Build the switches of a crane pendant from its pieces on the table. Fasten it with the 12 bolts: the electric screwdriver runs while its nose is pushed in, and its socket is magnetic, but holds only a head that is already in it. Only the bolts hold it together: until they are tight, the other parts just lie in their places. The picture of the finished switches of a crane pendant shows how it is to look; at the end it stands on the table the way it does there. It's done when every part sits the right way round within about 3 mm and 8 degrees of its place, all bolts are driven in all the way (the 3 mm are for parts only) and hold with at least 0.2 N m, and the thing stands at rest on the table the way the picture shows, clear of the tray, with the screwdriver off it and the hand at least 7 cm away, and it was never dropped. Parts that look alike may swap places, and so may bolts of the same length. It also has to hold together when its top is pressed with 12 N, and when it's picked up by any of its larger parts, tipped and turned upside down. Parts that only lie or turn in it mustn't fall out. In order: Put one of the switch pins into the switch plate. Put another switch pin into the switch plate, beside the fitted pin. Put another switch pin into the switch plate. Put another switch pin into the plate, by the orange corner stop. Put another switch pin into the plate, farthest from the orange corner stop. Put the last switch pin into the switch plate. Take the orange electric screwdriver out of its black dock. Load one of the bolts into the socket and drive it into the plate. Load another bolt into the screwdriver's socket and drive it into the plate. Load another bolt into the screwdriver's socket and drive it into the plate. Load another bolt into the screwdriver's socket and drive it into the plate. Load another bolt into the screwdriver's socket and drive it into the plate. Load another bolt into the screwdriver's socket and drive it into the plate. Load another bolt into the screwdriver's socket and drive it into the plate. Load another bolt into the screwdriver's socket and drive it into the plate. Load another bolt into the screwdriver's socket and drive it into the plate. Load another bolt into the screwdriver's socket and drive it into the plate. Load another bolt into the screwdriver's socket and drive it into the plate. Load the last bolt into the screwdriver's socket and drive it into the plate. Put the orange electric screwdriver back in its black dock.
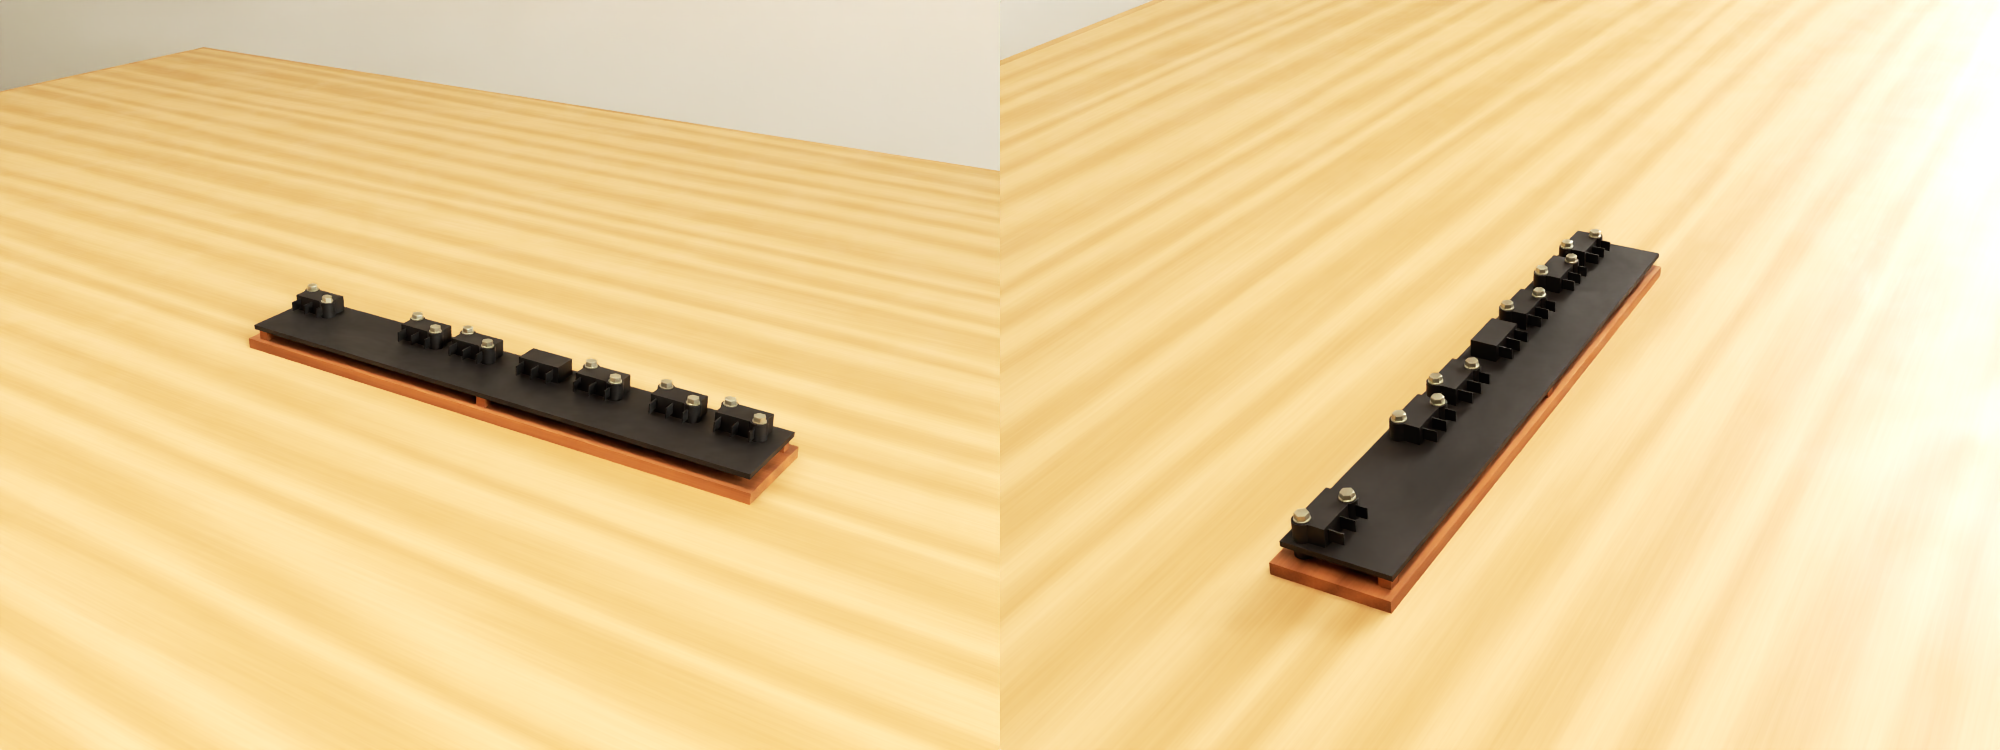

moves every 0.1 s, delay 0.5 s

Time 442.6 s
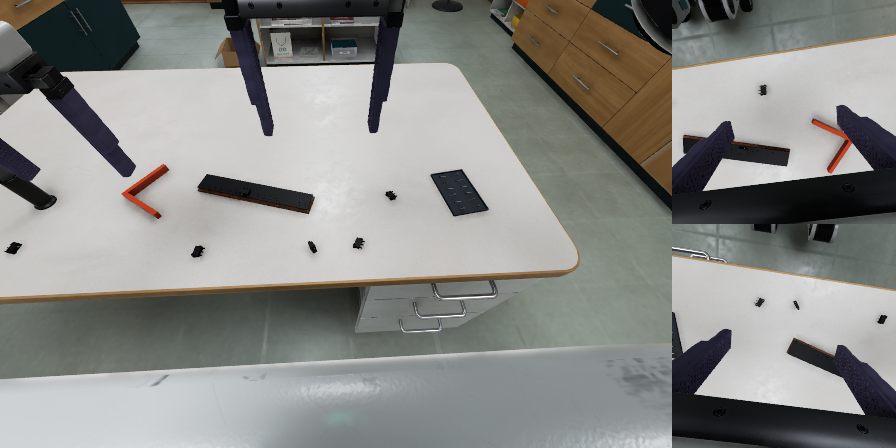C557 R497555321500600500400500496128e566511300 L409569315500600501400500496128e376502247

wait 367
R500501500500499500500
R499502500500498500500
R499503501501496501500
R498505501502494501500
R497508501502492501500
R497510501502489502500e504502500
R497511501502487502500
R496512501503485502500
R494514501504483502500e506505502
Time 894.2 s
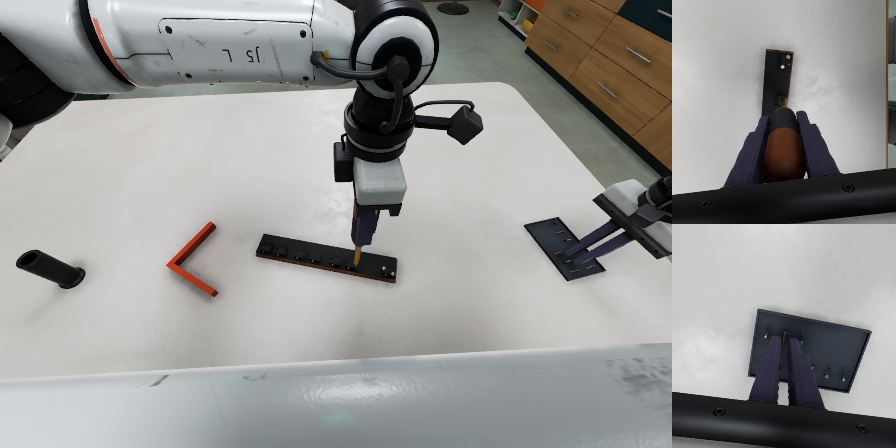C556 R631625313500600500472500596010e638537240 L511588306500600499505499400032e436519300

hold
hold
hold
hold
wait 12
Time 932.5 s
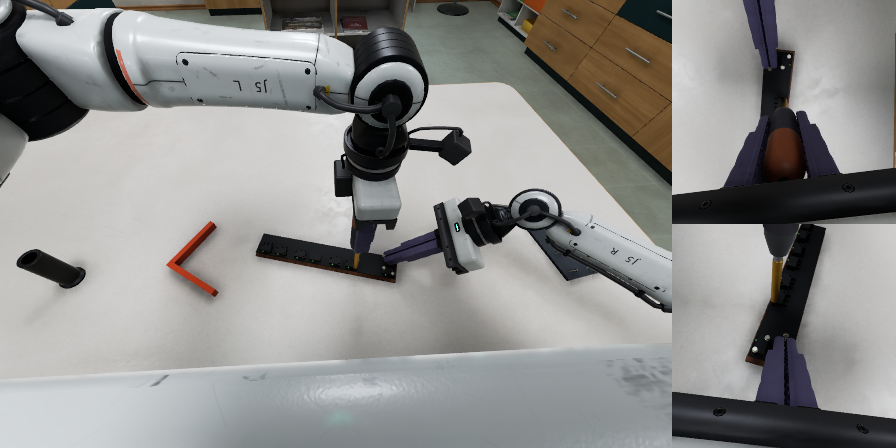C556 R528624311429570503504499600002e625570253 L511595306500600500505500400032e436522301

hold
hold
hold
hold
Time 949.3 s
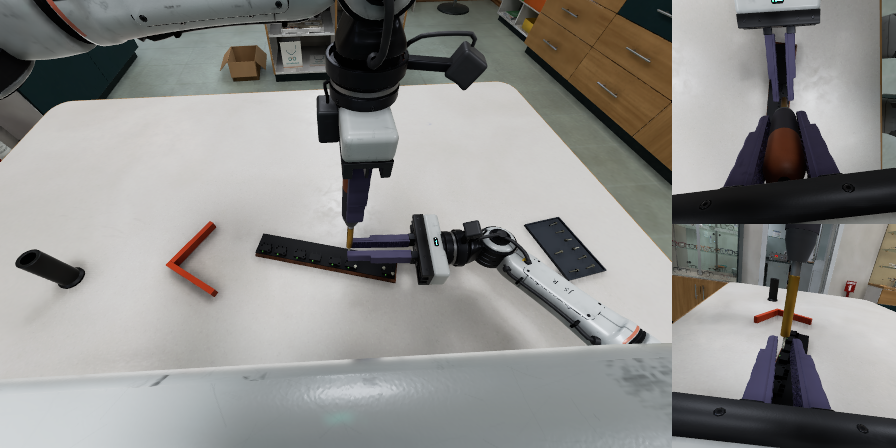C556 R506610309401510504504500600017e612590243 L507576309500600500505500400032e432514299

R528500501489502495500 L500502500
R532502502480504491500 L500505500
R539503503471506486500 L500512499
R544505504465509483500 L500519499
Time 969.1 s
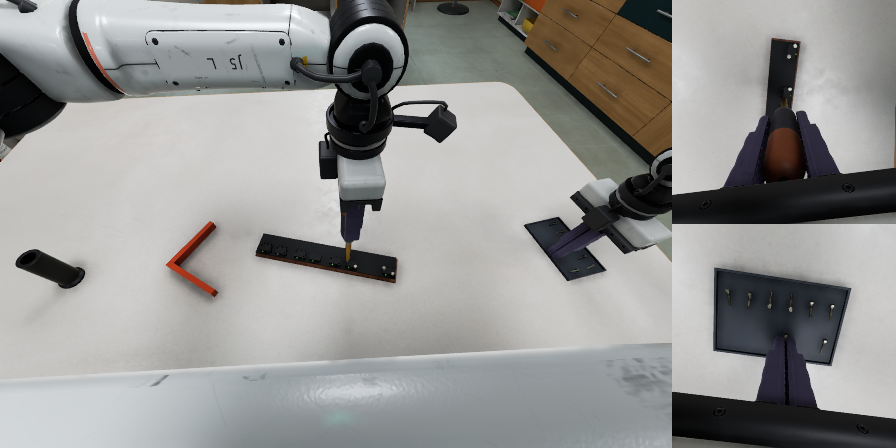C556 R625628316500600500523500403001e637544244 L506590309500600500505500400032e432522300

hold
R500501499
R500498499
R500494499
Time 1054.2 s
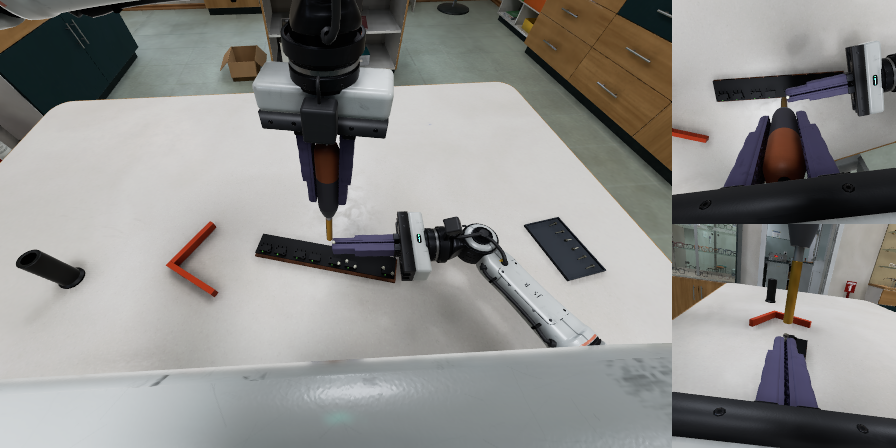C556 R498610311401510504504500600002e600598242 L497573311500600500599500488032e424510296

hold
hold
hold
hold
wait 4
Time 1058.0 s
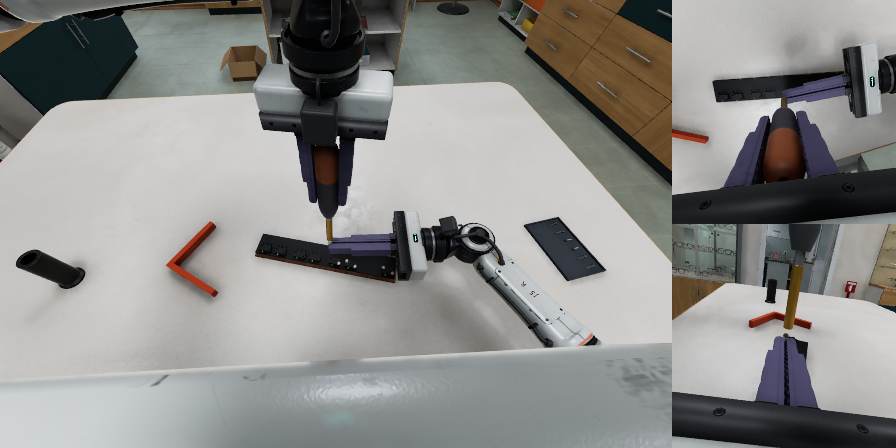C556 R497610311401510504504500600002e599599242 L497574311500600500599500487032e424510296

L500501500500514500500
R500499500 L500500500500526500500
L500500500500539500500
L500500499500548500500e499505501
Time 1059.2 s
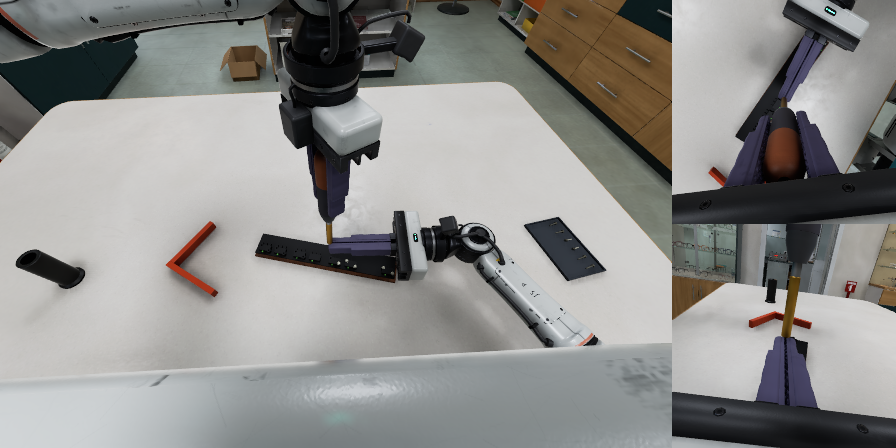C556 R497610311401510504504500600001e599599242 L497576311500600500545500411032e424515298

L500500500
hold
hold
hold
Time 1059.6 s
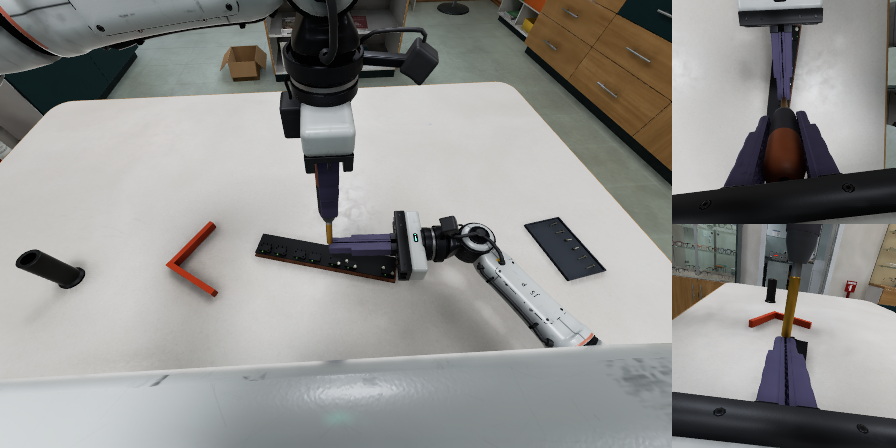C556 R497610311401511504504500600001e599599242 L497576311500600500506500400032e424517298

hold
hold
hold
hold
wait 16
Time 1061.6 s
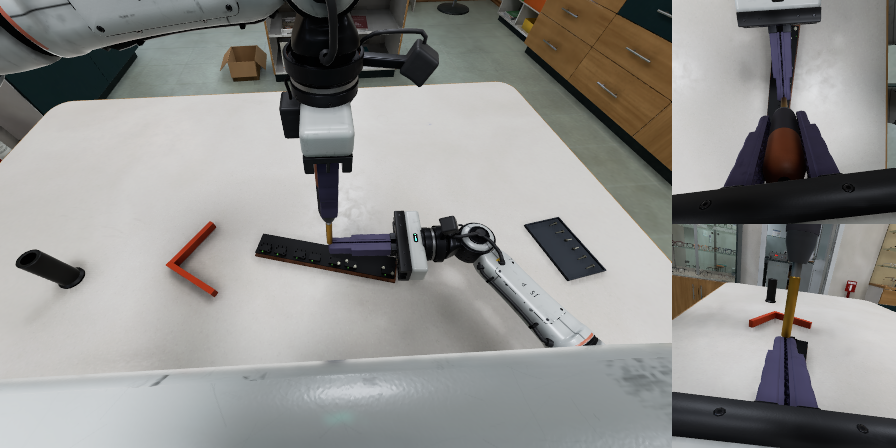C556 R497610311401511504504500600002e599599242 L497576311500600500505500400032e424517298

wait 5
R500500500500500500515
R500500500500500500511
hold
hold
R501500500
R504500500
R508499499
R516498499
R524498499500500499500
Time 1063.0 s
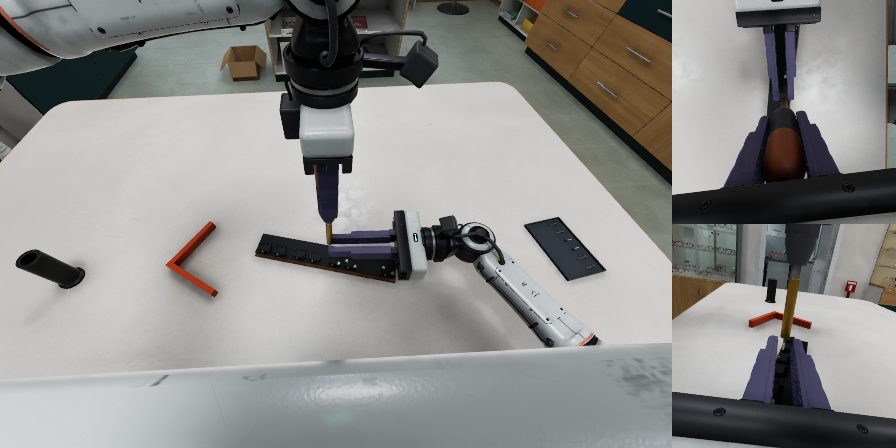C556 R497610311401511504504500600017e599599242 L497577311500600500505500400032e424517298

R530501500501500496500 L501501500
R535502502501499492500 L501504500
R542503504502499487500 L500511500
R549505506502499484500e529474502 L500518500
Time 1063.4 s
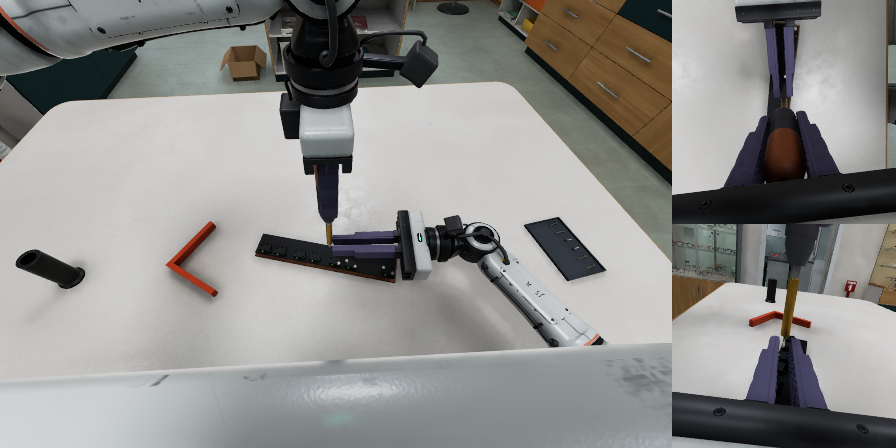C556 R500609311401511504504500600013e600598242 L497576311500600500505500400032e424517298

R552505506502499483500 L500520499
R553504506503498482500 L500519499
R554504506503498482500 L500513500
R555504506502498482497 L500507500
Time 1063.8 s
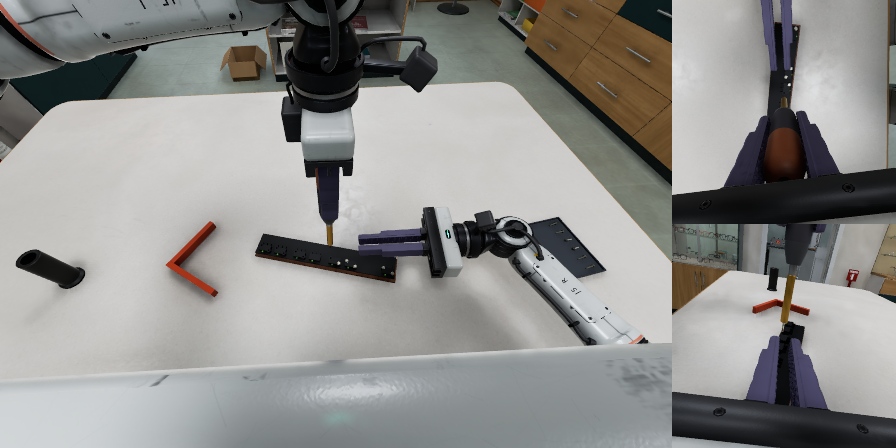C556 R514610312402520504503499600013e608593240 L498578311500600500505500400032e424518298

R555504506502498482500
R554504506502498482500
R554504506502498482500 L500499500
R555504507501498482500
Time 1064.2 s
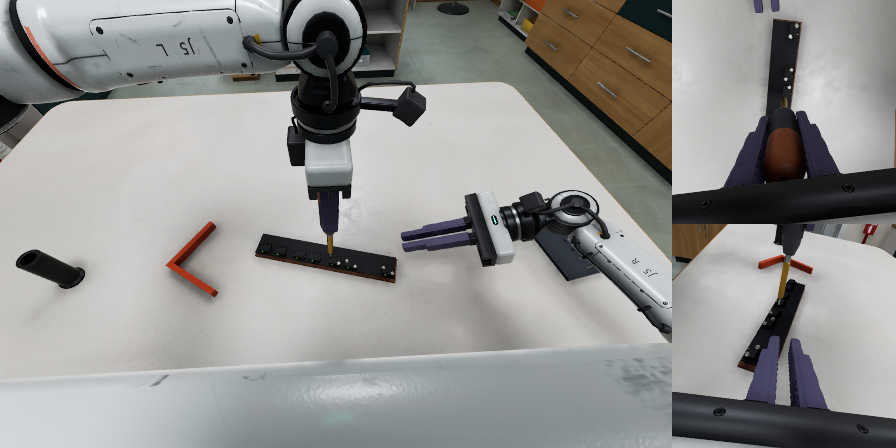C556 R534611314409542503501494600013e621580241 L498586311500600500505500400032e424522299

R556504507501497482500
R556503507501497482500
R556501506501497482500
R556501505501497482500
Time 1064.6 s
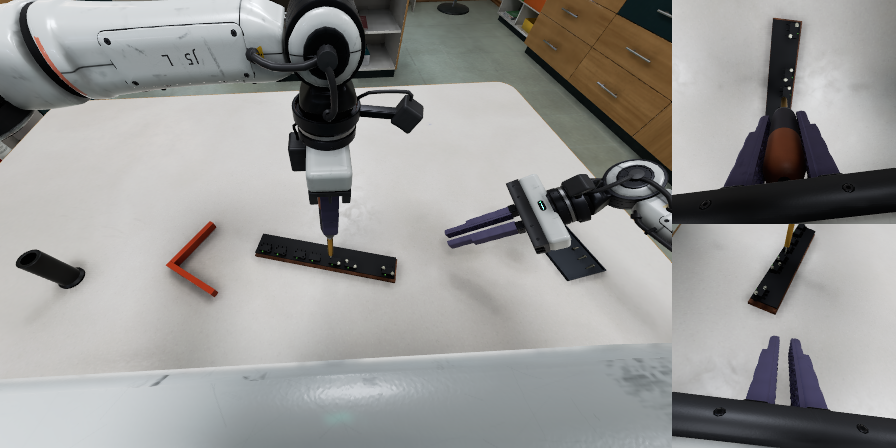C556 R562613317426567503496491599009e630567242 L498588311500600500505500400032e424523299

R557501505501497482500
R557501506501497482500
R557501507501497482500
R556501507500497482500
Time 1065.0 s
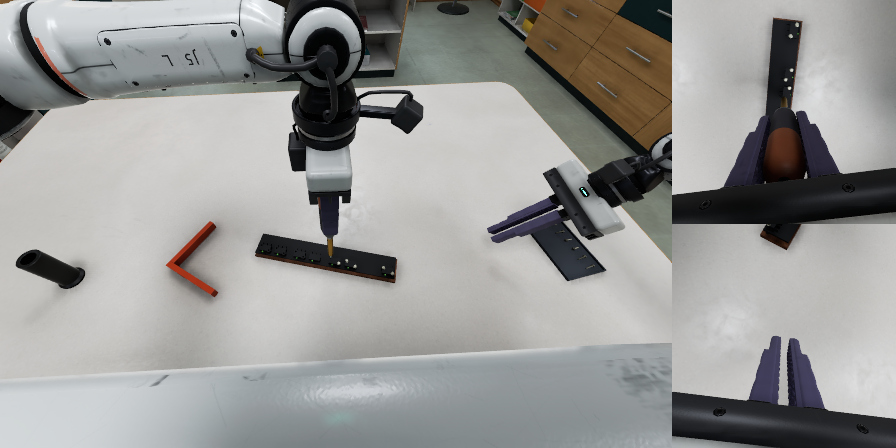C556 R586614321446584502489491599010e633557244 L498588311500600500505500400032e424523299

R554501506500497482500
R549502506500497484500
R537507504500497488500
R523513502500498492500
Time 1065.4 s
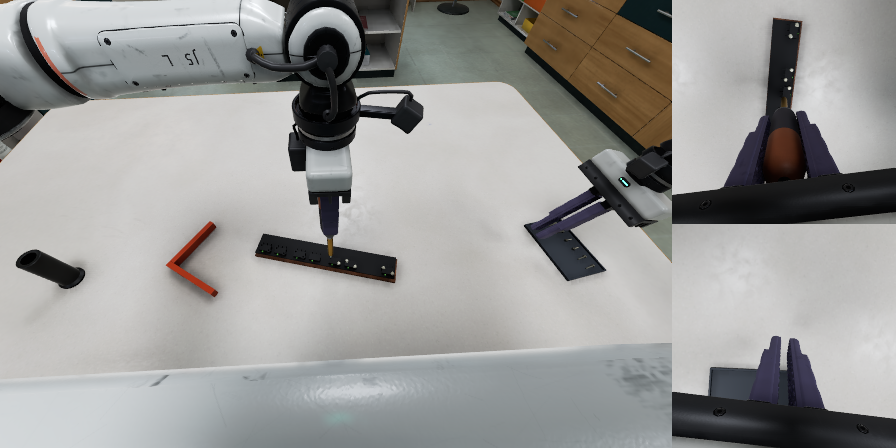C556 R612615323471596501482493598010e634552246 L498588311500600500505500400032e424523299

R511517502
R503519501500500498500
R499515500
R499508500
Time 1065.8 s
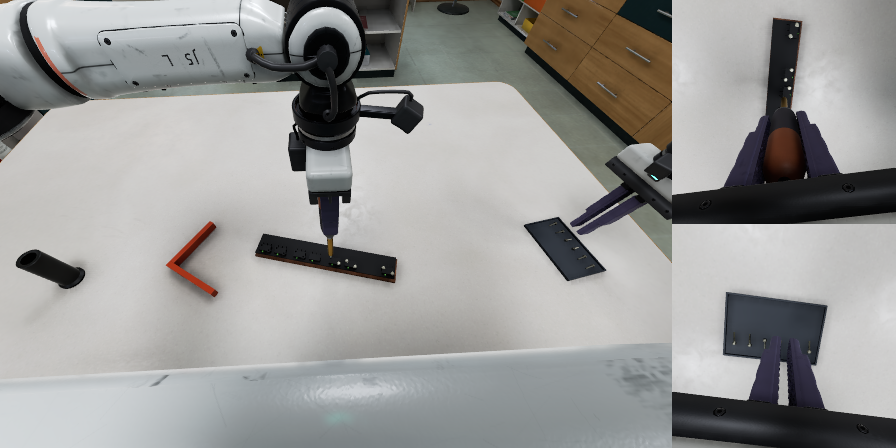C556 R634615326494600500477498597010e634551250 L498588311500600500505500400032e424523299

R500503500
hold
hold
hold
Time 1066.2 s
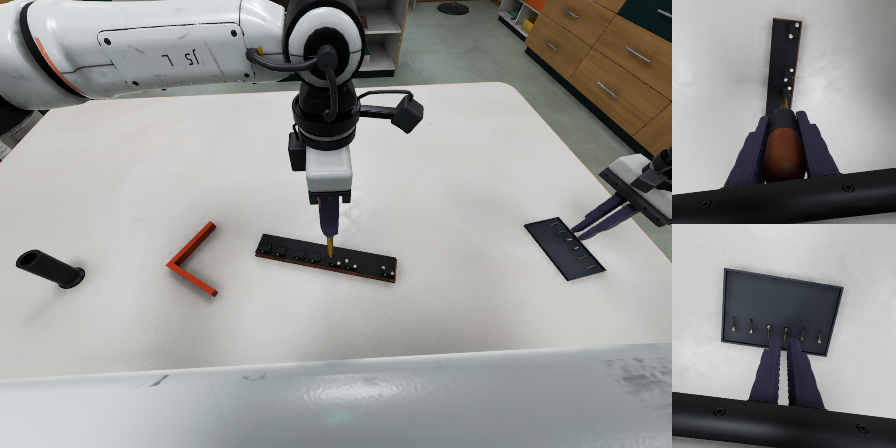C556 R639623326500600500476500597010e633553251 L498588311500600500505500400032e424523299

hold
hold
hold
hold
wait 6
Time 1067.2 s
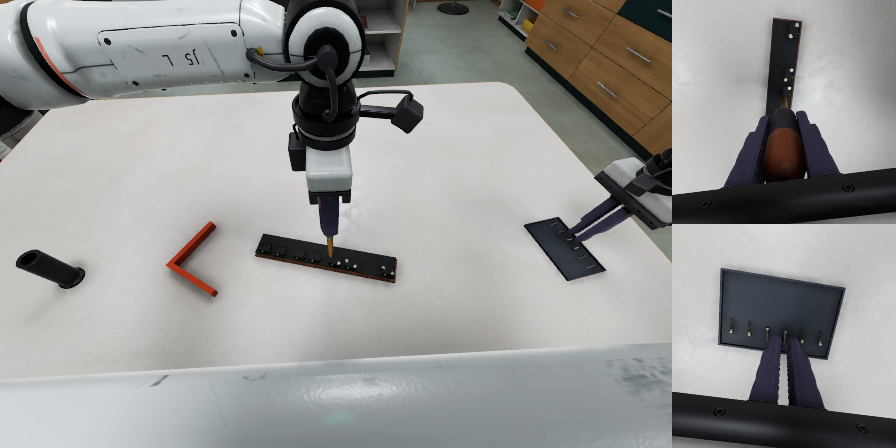C556 R638624326500600500476500597010e633554251 L498588311500600500505500400032e424523299

hold
hold
hold
hold
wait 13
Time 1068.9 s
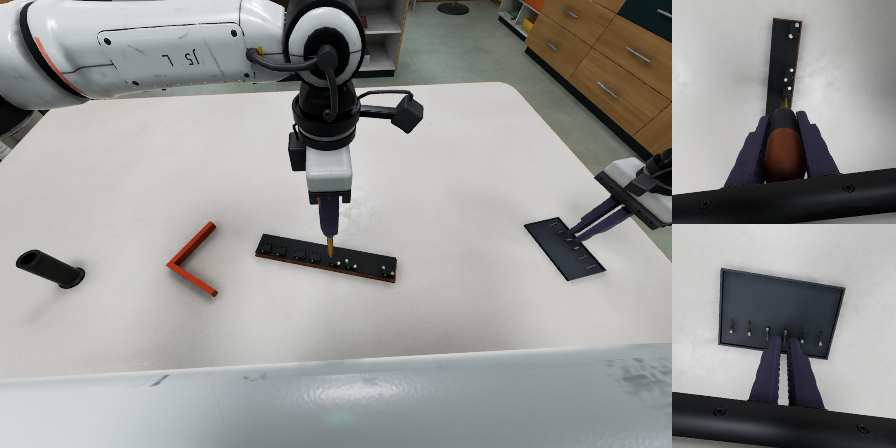C556 R639624326500600500476500597010e633554251 L498588311500600500505500400032e424523299

hold
hold
hold
hold
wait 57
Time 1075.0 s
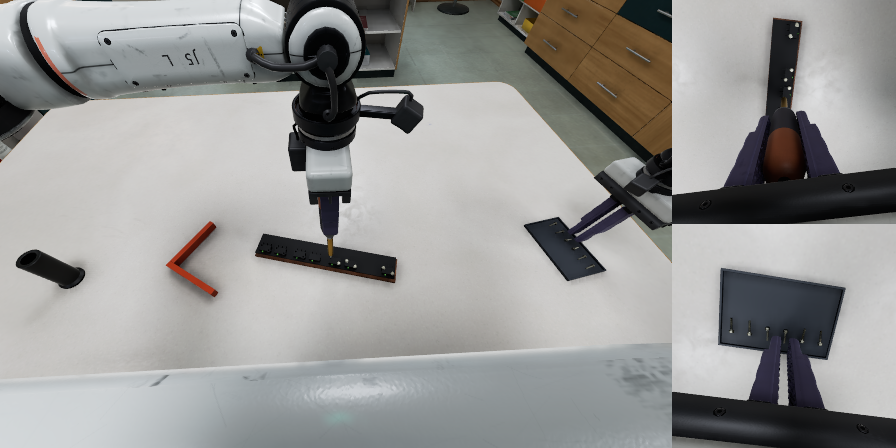C556 R639624326500600500476500597010e633554251 L498588311500600500505500400032e424523299

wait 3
L500500500
L500501500
L500502500
hold
L499500500
hold
L500500500
hold
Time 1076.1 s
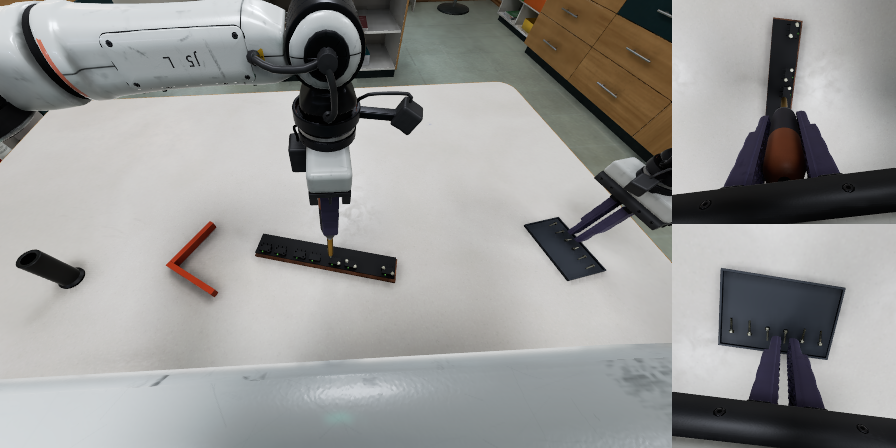C556 R639624326500600500476500597010e633554251 L498589311500600500505500400032e424523299

hold
L500499499
hold
hold
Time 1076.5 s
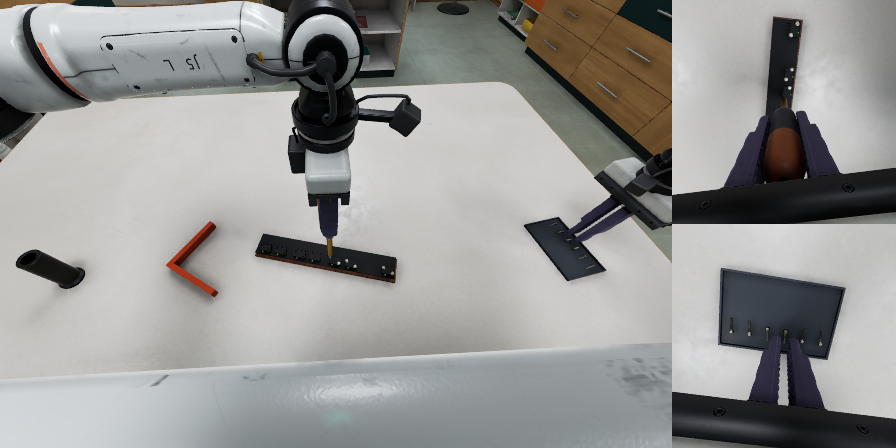C556 R639624326500600500476500597010e633554251 L497589311500600500505500400032e423524299

hold
L500500500
hold
L500500500
hold
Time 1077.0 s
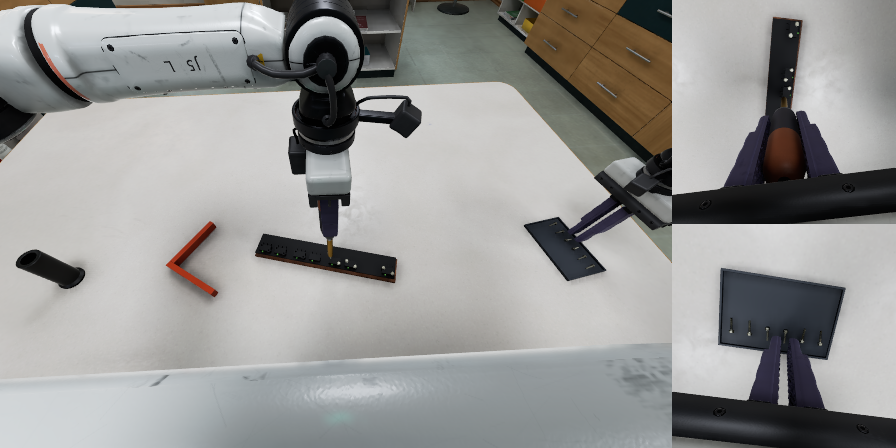C556 R639624326500600500476500597010e633554251 L497590311500600500505500400032e424524299

L500500500
L500501500
hold
hold
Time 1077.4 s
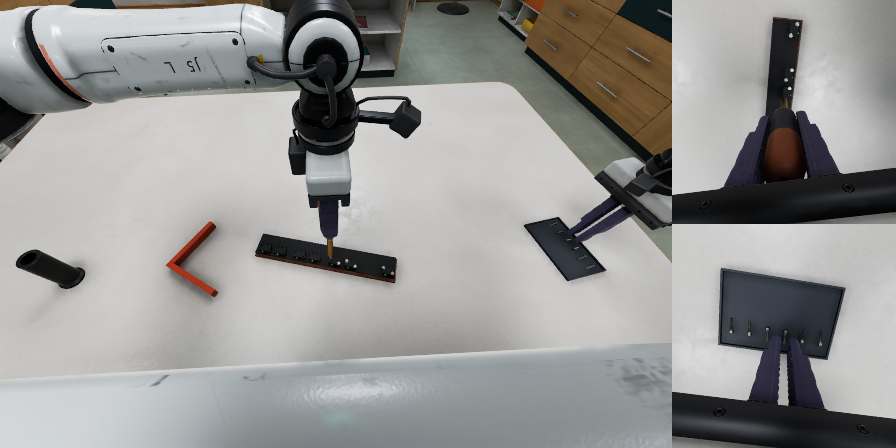C556 R639624326500600500476500597010e633554251 L497590311500600500505500400032e423524299

hold
hold
hold
hold
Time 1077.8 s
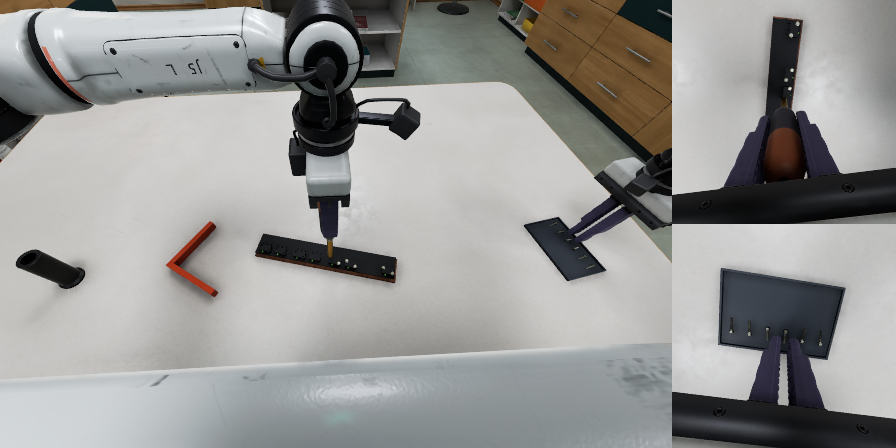C556 R639624326500600500476500597010e633554251 L497590311500600500505500400032e423524299

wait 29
R500502500
R500504500
R500506499
R500507499
R500507500
R500506500
R500505500
R500503500
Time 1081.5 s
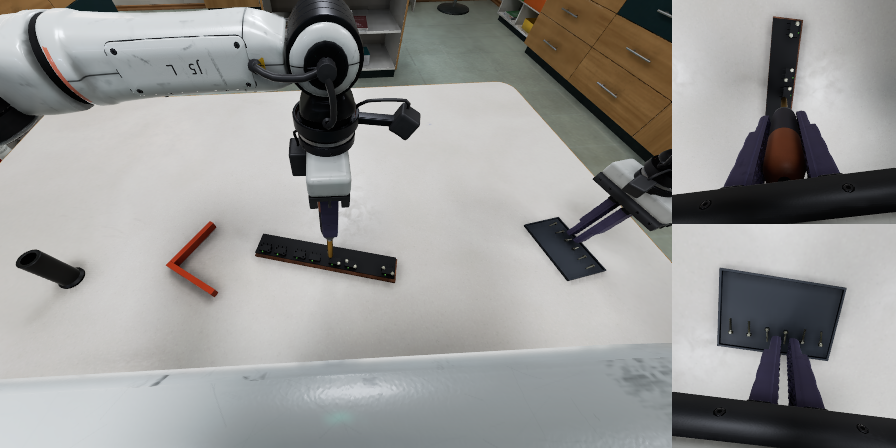C556 R639625326500600500476500597010e632554251 L497590311500600500505500400032e424524299

R500502500
R500501500500500500491
hold
hold
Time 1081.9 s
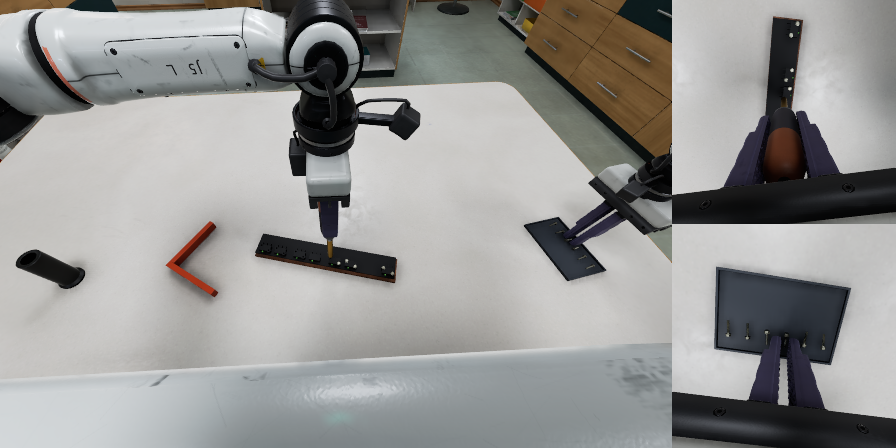C556 R639628326500600500476500597010e632555251 L497590311500600500505500400032e424524299

hold
hold
hold
hold
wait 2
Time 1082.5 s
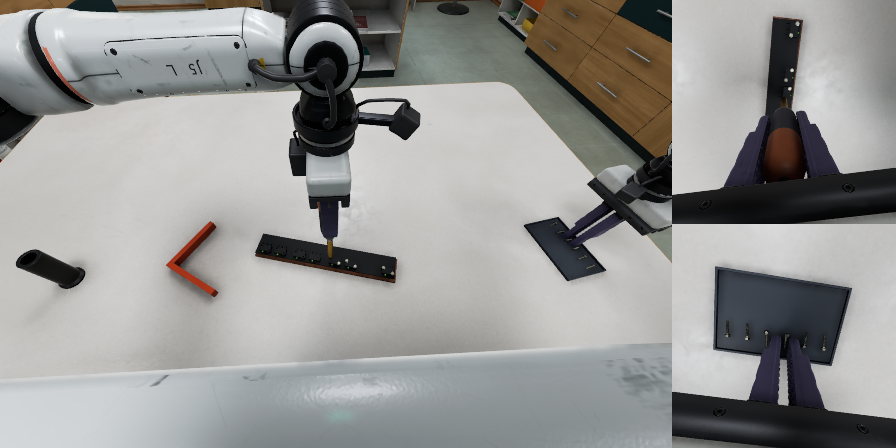C556 R639629326500600500476500597009e632556251 L497590311500600500505500400032e424524299

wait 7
R500499500
R499495500
R498489500
R497484500
R487487498500501503500
R475492497500502505500e501500495
R462495496500503508500
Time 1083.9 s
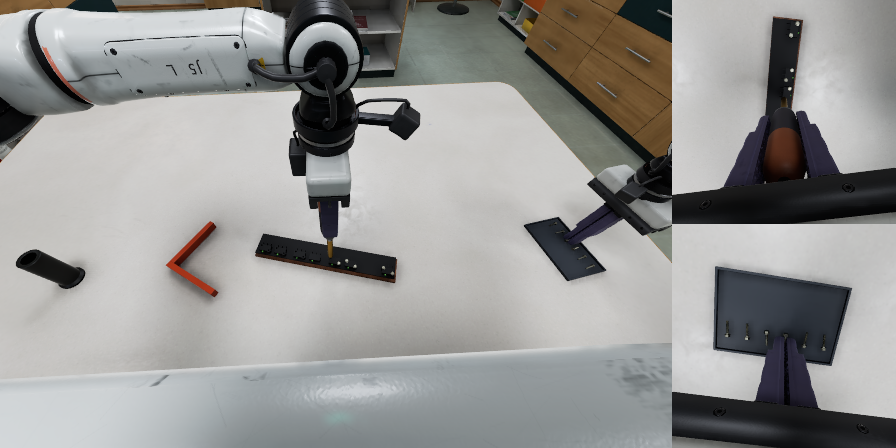C556 R639629326500600500476500597002e632556251 L497590311500600500505500400032e424524299

R451497494500503510500
R447498493500503511500
R446498493499504511500
R446496495499504511500
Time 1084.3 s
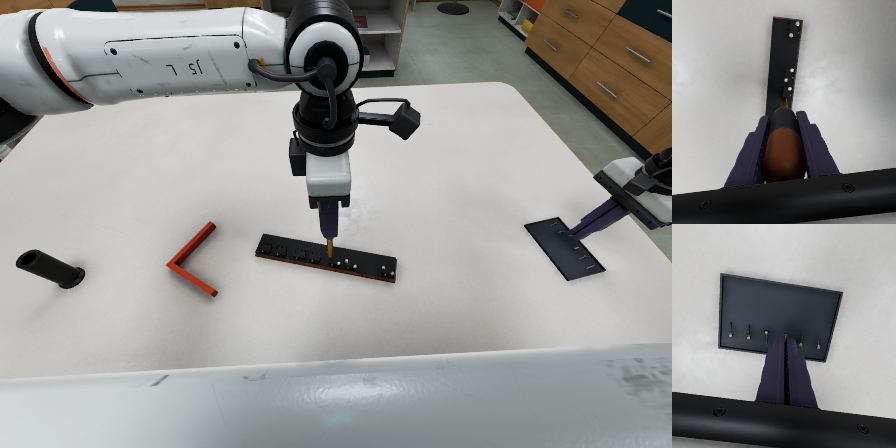C556 R636623326498600500476499597002e633553250 L497590311500600500505500400032e424524299

R445495495500504512500
R445494495500503512500
R446494495499503511500e495514501
R446495495499504511500
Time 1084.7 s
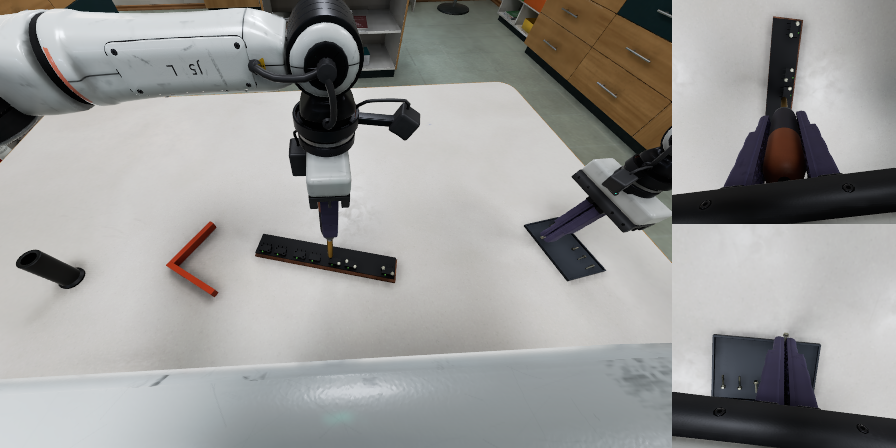C556 R616622323486599501481496598002e634554248 L497590311500600500505500400032e424524299

R445496494499504511500
R446496494499503511500
R447496494499503511500
R446495494498503512500
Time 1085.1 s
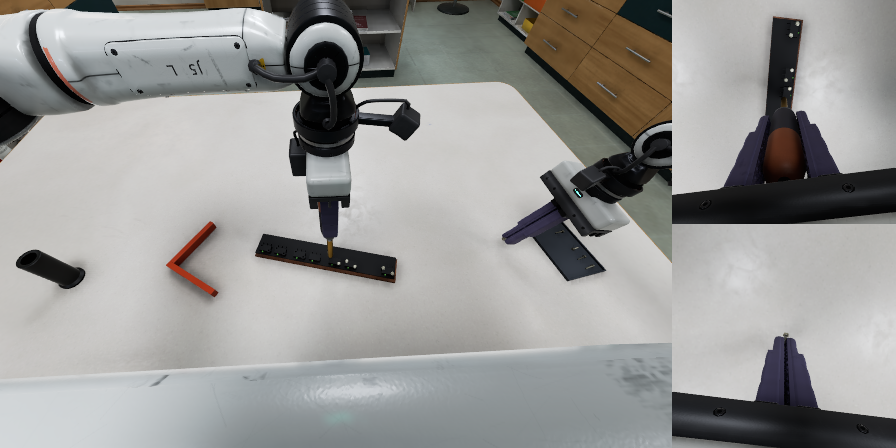C556 R592620321470595501488495599002e633557247 L497590311500600500505500400032e424524299

R445495494498503512500
R445495494499503511500
R446494493499503511500
R448495494498503510500e481524505
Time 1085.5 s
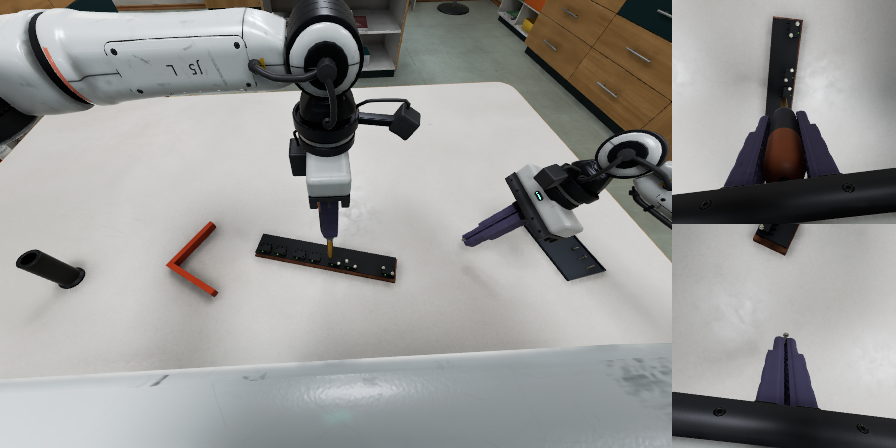C556 R568618318455589502494495600002e630563249 L497590311500600500505500400032e424524299

R452497494498503510500
R461503496499502507500
R472509499500501504500
R481514500500500502500
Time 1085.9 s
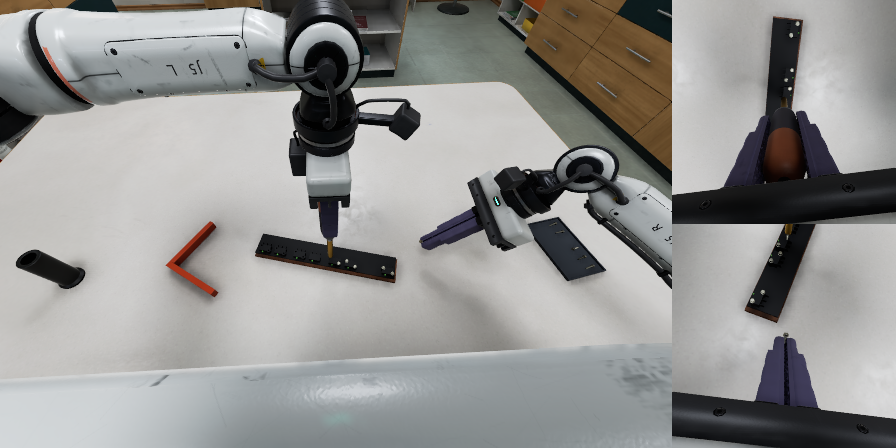C556 R547616316443582502499497600002e624572251 L497590311500600500505500400032e424524299

R487518500
R492517500
R494512501
R496509500
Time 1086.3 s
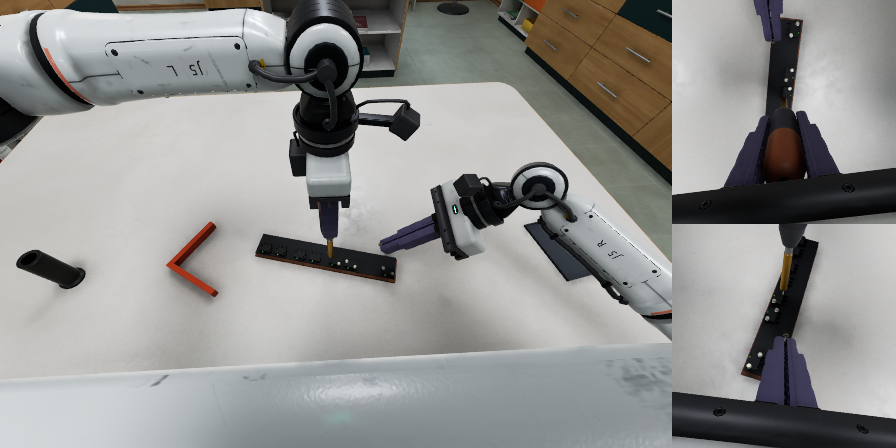C556 R523615313431572502503500600002e616582254 L497591311500600500505500400032e424524299

R498507500
R500507500
hold
hold
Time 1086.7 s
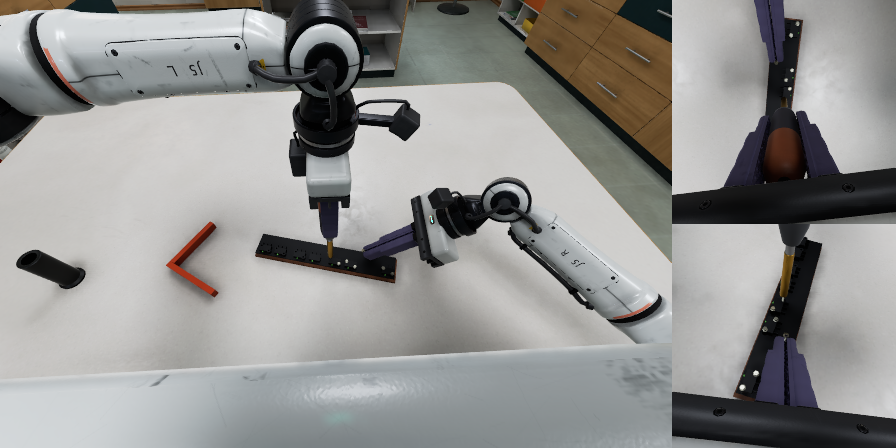C556 R517622313429571502503500600002e612586254 L497591311500600500505500400032e424524299

hold
hold
hold
R500507500
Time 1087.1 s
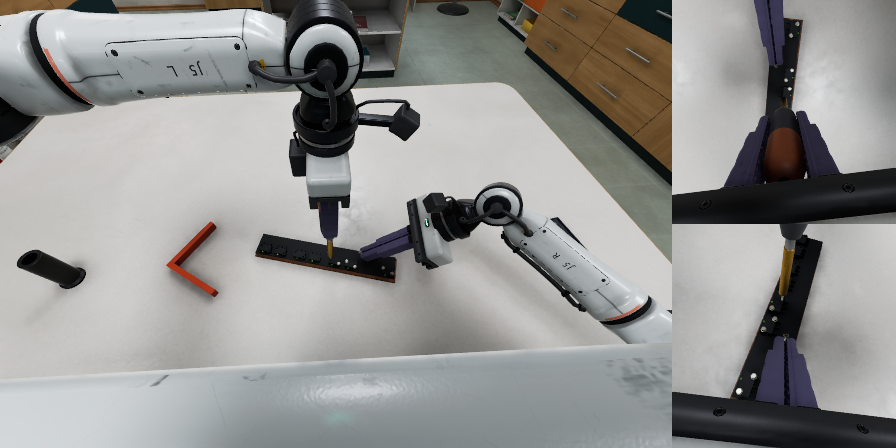C556 R515624314429570503503500600002e611587254 L497591311500600500505500400032e423525299

L500500500
L500503500
L500506501
L500506501
L500505501
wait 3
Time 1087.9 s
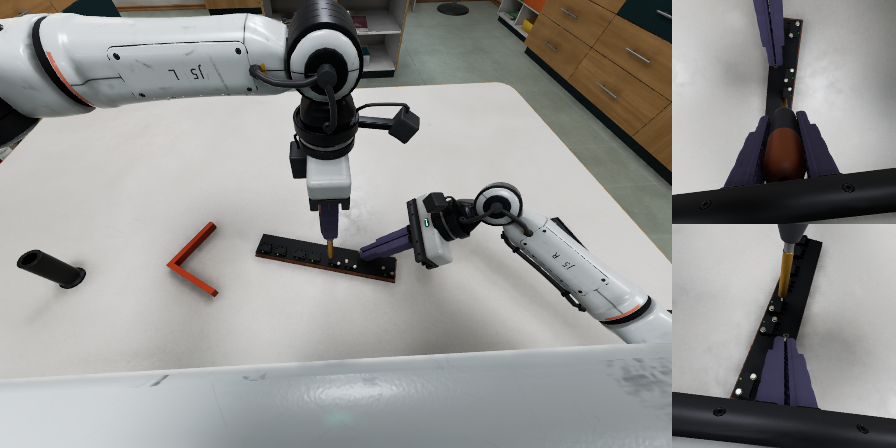C556 R515624314429570503503500600002e611587254 L497592311500600500505500400032e423525299

hold
L500504500
hold
L500505500
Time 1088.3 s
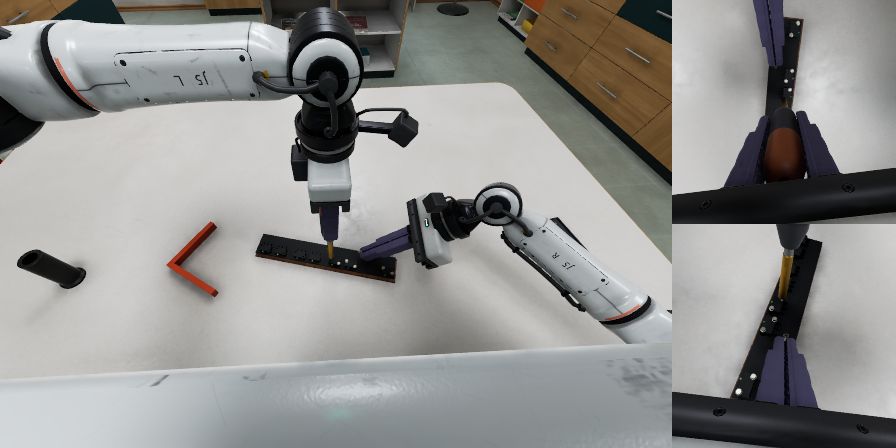C556 R515624314429570503503499600002e611587254 L498593311499600500505500400032e424526300

hold
L500505501
hold
L500505500
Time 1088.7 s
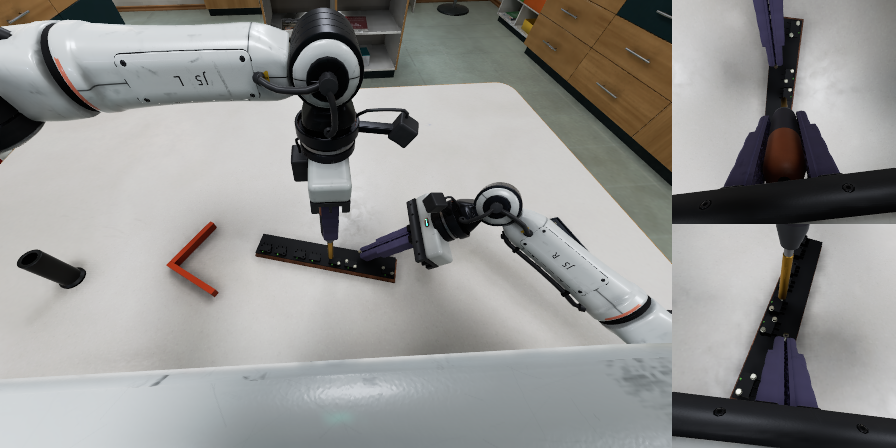C556 R515624314429570503503499600002e611587254 L498593311499600500505500400032e424526300

L499505500
hold
L500506500
hold
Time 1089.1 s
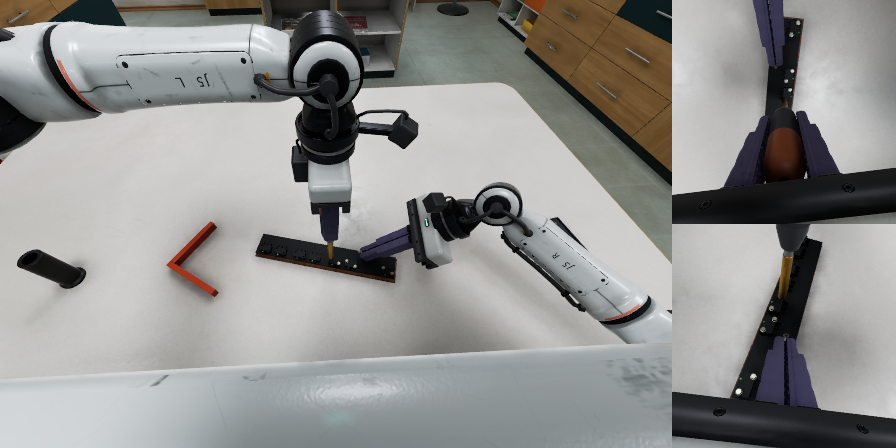C556 R515624314429570503503499600002e611587254 L498593311499600500505500400032e424526300

hold
hold
hold
hold
